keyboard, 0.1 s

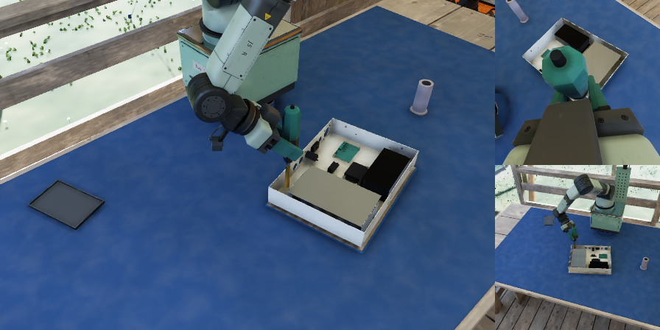R 91 660 777, 73 66 16, 22 -1 -98, 38. Camera 830, 0 68 74, 100 0 0

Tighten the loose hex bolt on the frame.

> f7 x38
